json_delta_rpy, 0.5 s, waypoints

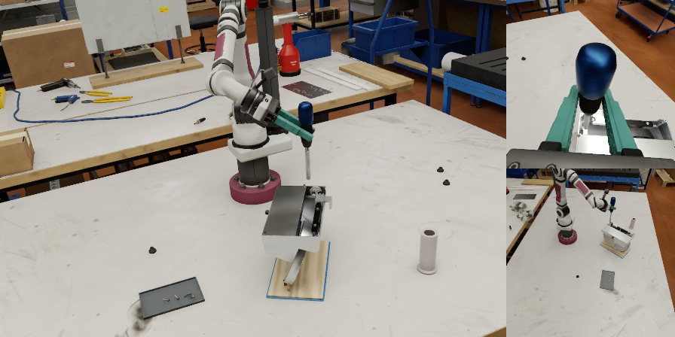R 365 26 335, 46 70 -55, 84 -55 -1, 30. Camera 1382 -471 818, -85 29 -45, 37 92 -10

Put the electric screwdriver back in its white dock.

{"arm": {"position": {"x": 144.6, "y": 76.4, "z": -16.5}, "rotation": {"roll": -1.2, "pitch": -0.3, "yaw": 4.4}, "grip": 0.00}}
